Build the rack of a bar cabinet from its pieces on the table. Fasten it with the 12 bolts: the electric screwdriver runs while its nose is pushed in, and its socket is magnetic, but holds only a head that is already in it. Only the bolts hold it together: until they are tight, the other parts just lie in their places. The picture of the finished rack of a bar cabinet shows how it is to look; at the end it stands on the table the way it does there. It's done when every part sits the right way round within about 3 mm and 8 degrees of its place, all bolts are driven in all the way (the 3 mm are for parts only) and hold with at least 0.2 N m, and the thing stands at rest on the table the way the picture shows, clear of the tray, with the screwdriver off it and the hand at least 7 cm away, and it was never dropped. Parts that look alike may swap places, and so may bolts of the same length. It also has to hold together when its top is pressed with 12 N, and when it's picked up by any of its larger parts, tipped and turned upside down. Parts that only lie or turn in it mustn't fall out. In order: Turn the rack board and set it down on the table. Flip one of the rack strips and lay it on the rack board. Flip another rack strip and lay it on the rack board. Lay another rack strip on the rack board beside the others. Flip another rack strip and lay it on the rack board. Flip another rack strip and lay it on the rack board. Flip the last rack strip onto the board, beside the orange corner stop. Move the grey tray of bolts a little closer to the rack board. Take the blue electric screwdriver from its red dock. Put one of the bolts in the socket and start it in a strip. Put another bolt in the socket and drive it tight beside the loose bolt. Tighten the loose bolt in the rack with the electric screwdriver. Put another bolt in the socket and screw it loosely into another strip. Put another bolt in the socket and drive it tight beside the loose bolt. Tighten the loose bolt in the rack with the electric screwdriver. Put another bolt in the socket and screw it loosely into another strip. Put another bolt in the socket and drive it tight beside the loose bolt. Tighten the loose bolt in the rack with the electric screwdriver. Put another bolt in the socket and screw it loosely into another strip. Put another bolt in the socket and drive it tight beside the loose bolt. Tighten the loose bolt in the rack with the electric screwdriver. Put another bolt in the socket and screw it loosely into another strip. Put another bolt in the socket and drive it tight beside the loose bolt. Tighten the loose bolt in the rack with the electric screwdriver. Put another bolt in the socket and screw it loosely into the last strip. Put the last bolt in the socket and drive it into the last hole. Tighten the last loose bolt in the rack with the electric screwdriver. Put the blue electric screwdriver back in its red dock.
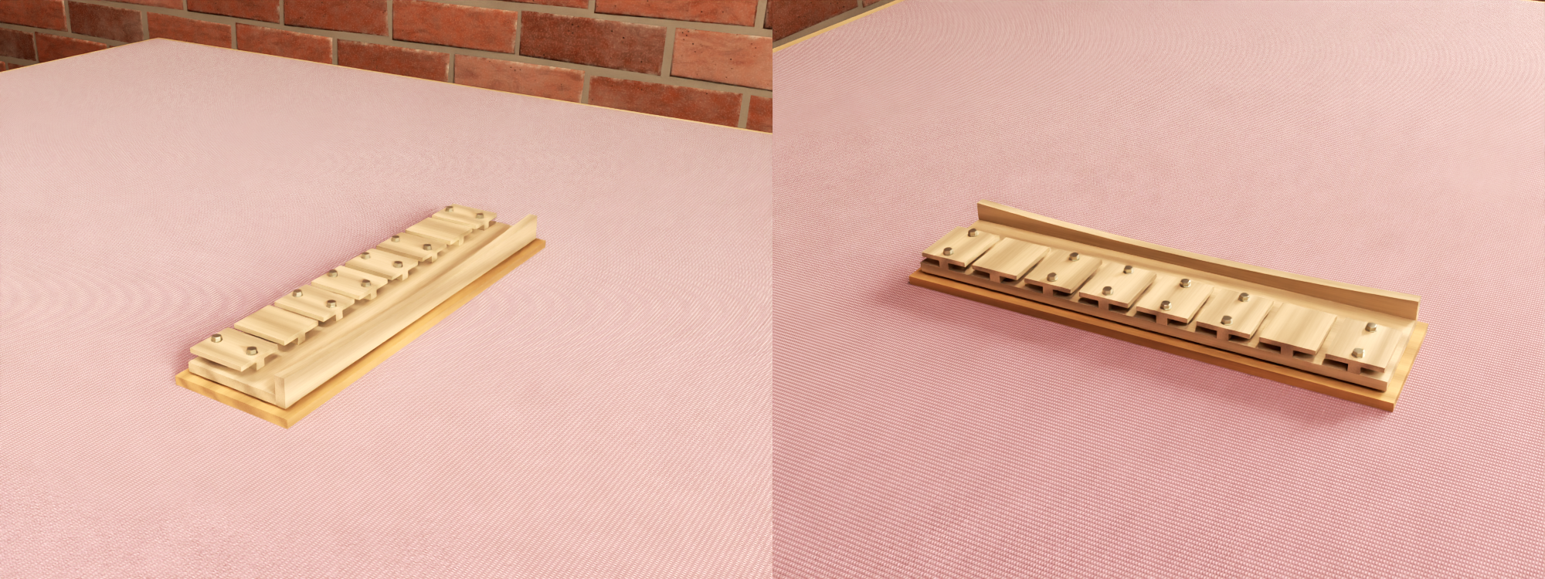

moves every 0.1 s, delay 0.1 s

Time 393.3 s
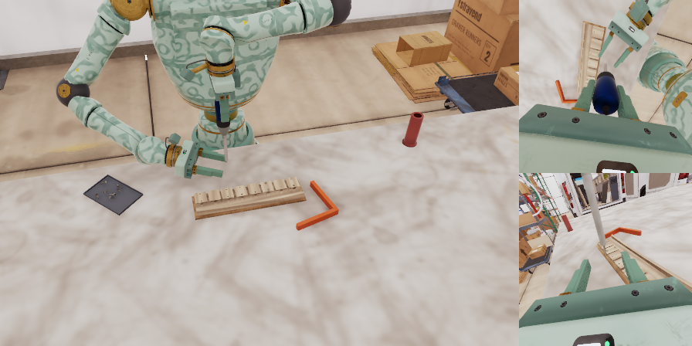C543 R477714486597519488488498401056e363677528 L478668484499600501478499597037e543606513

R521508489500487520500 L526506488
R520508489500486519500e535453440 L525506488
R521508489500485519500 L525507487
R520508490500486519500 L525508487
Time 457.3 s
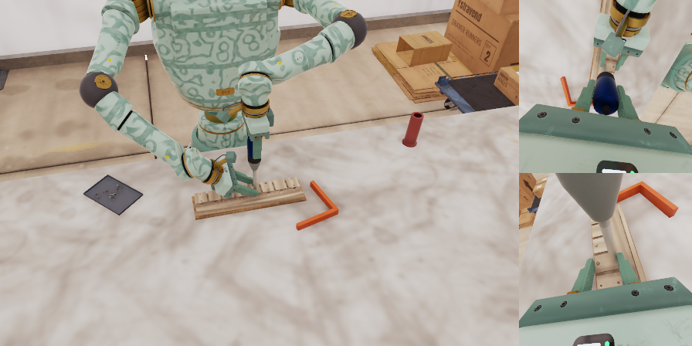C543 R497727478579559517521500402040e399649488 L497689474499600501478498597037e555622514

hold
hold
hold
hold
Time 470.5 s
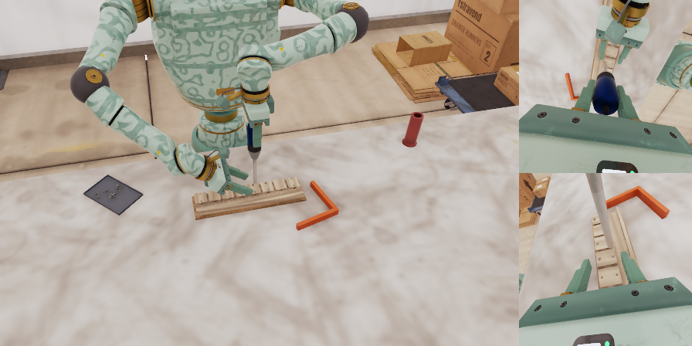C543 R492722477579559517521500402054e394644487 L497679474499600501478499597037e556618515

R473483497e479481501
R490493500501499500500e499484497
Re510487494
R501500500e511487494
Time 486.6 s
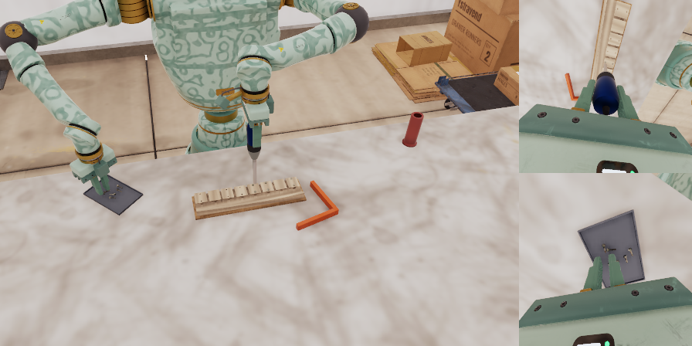C543 R388727474501600501564498577013e345630517 L497679474499600501478499597037e556618515

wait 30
R500499501500500500497
R505499502500500500507
R513499504500501500514
R521500505500503500500
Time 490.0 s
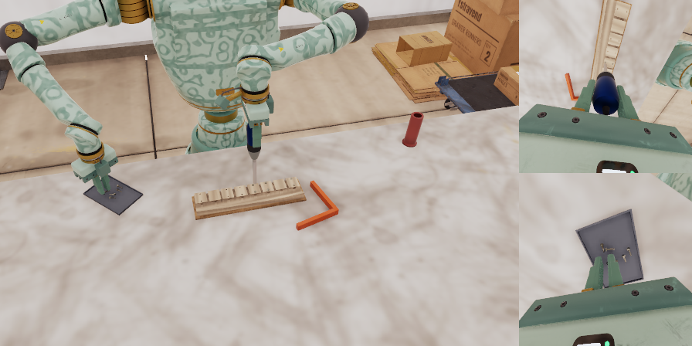C543 R388727474501600501564498577010e345630517 L497679474499600501478499597037e556618515

R526500506500503500486e511500486
R523500505500502500500
R516499504500502500500
R508499503
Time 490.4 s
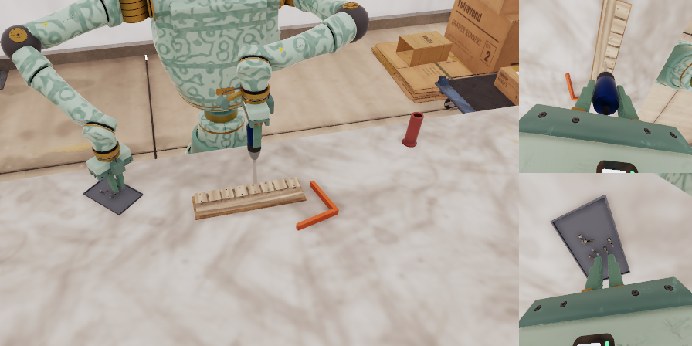C543 R399727476501600501567498574011e349630512 L497679474499600501478499597037e556617515

hold
hold
hold
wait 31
R499500501500500500506
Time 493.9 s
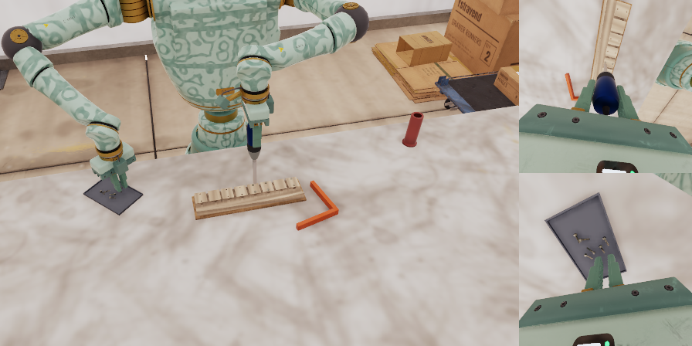C543 R400727477501600501568498574011e349631511 L497679474499600501478499597037e556618515

R493500500500499500500
R485499498500497500500
R478499496500495500497
R474500496500494500500
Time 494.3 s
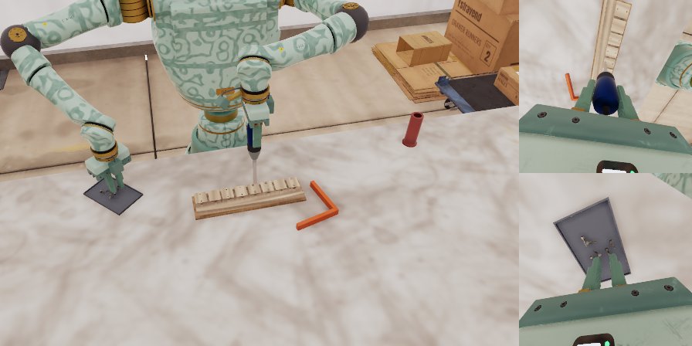C543 R397727476501600501566498575017e348630512 L497679474499600501478499597037e556618515

R479500497500496500500
R487499498499498500500
R494499499
R498499500500499500500
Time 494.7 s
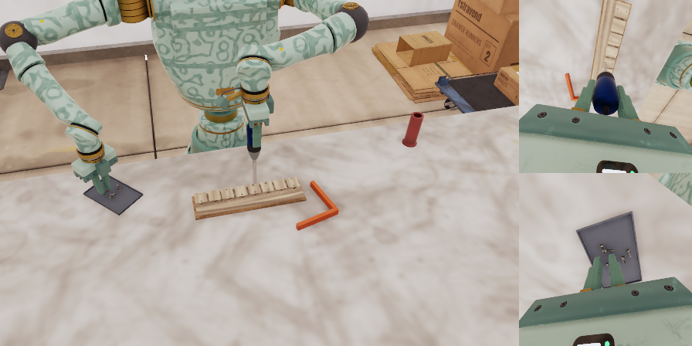C543 R388727475501600501561499579014e345630517 L497679474499600501478499597037e556618515

hold
hold
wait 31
R503500501500501500497
R510500502500503500507
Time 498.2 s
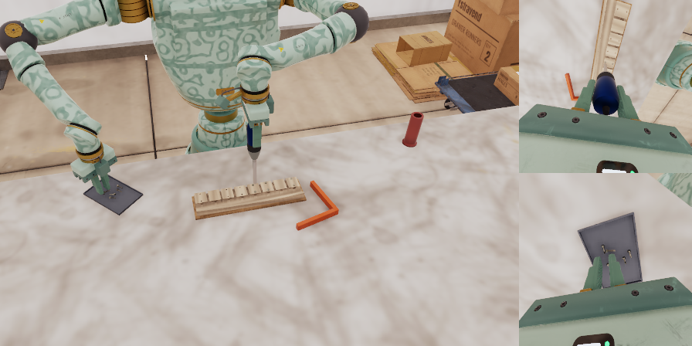C543 R388727474501600501561498579014e345630517 L497679474499600501478499597037e556618515

R518499504500505500500
R524499505500506500500
R524499505500506500500
R517499504500504500500
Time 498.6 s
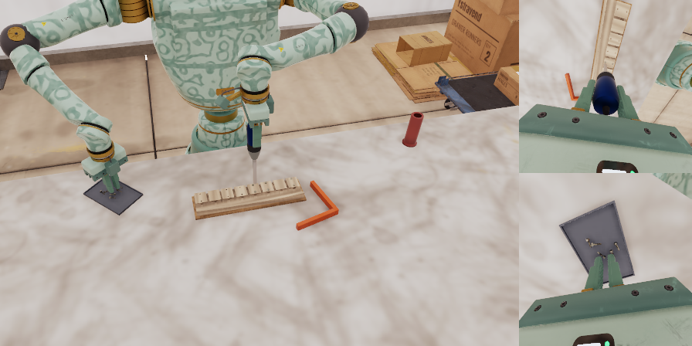C543 R395727476501600501566498575011e347630514 L497679474499600501478499597037e556618515

R510499503500502500500
R504499501
hold
R500500500
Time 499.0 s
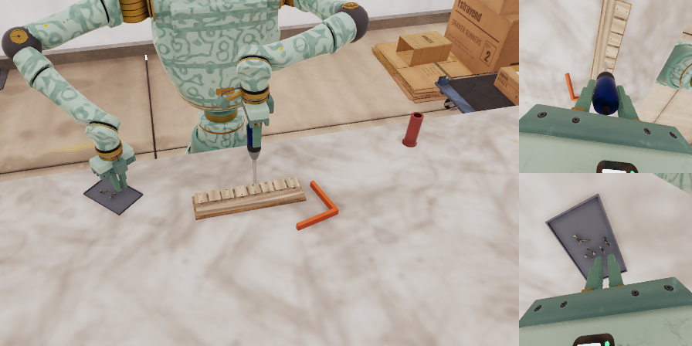C543 R400727477501600501569498572011e349631511 L497679474499600501478499597037e556618515

hold
hold
R500499501
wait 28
R500500500500500500506
R494500499500499500500
R486499498500497500497
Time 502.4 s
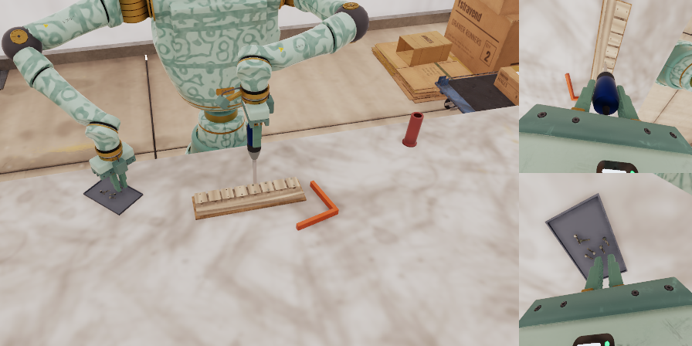C543 R400727477501600501569498573016e349631511 L497679474499600501478499597037e556618515

R478499497500495500500
R475499497500493500500
R479500497500494500500
R487500498499496500500
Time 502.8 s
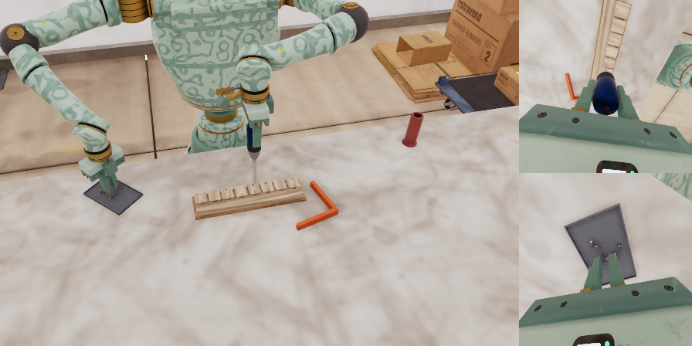C543 R392727475501600502563498577013e346630515 L497679474499600501478499597037e556618515

R494500499
R498499500500500500500
hold
hold
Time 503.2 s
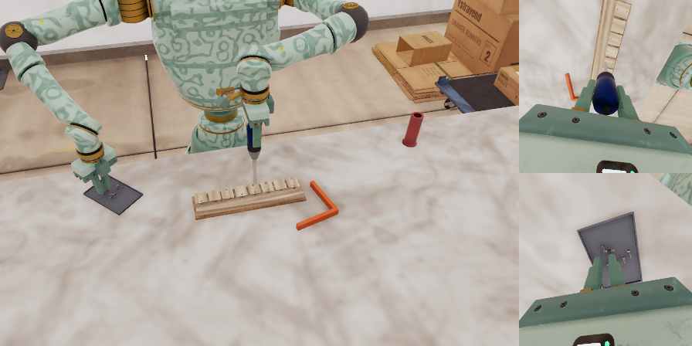C543 R388727474501600501561498580013e344630517 L497679474499600501478499597037e556618515

hold
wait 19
R499501501
R496505503e500498499
R495509505
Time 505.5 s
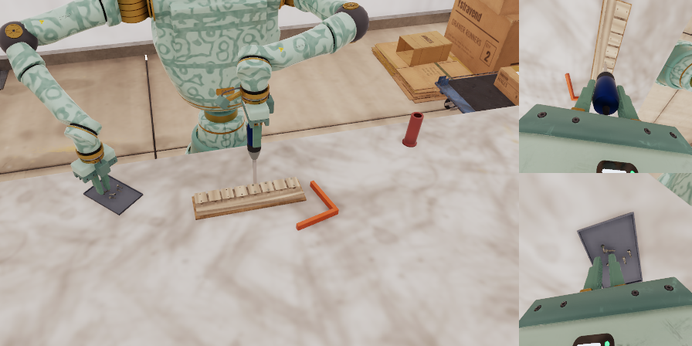C543 R388727475501600501561498579013e344630517 L497679474499600501478499597037e556618515

R497509503
R499508501
R500506500
R500504500
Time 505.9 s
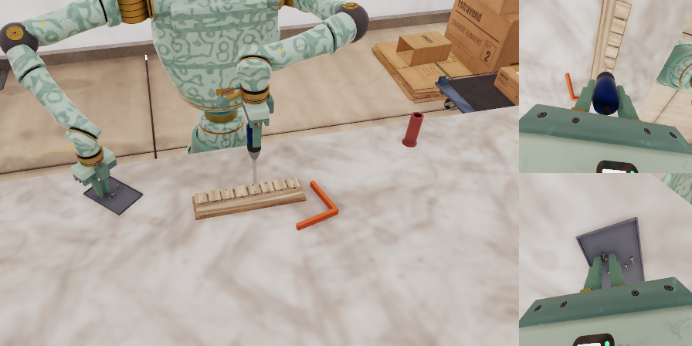C543 R387731475501600501561498579013e345631516 L497679474499600501478499597037e556618515

hold
hold
hold
hold
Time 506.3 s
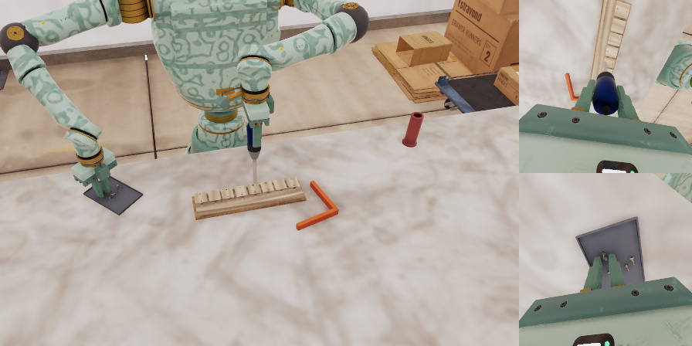C543 R387731475501600501561498579013e345631516 L497679474499600501478499597037e556618515

hold
hold
hold
hold
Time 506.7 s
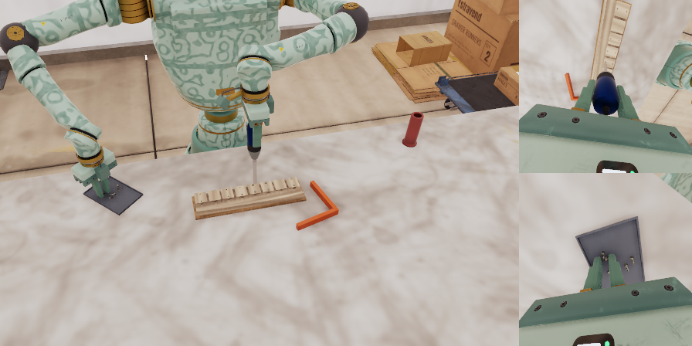C543 R387731475501600501561498579013e345631516 L497679474499600501478499597037e556618515

hold
hold
hold
hold
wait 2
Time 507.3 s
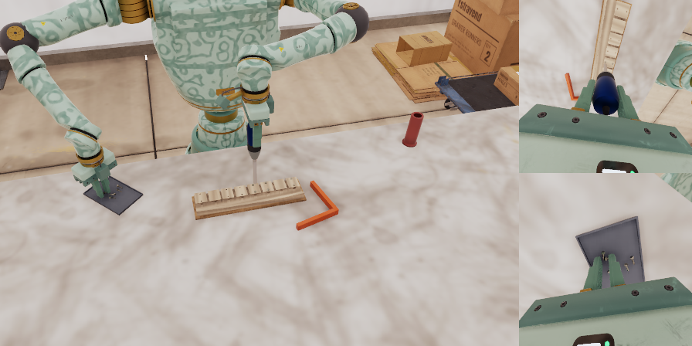C543 R387731475501600501561498579013e345631516 L497679474499600501478499597037e556618515

hold
hold
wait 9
R499501501
R498498501
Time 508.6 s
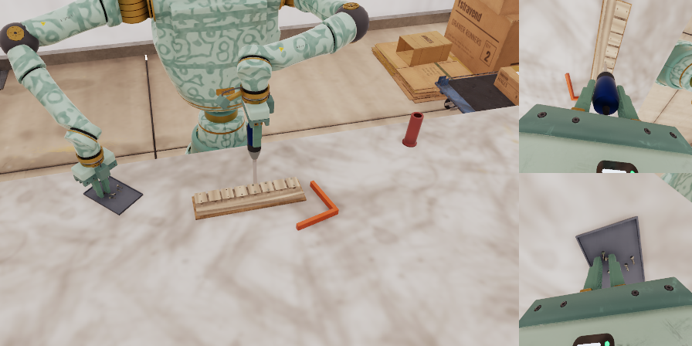C543 R387731475501600501561498579013e345631516 L497679474499600501478499597037e556618515

R499493501
R500488500
R502487500
R504492498
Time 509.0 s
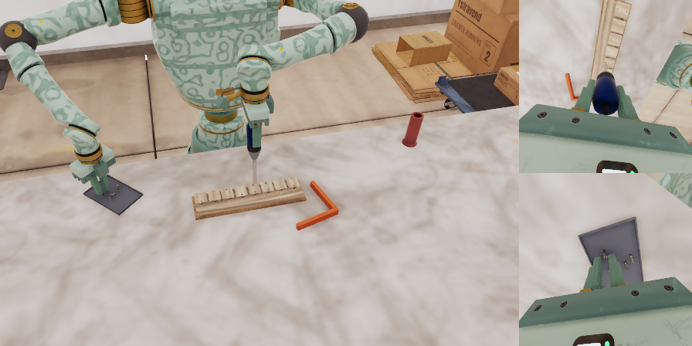C543 R386728475501600501561498579013e344630518 L497679474499600501478499597037e556618515

R505497497
R503499498
R501499500
hold
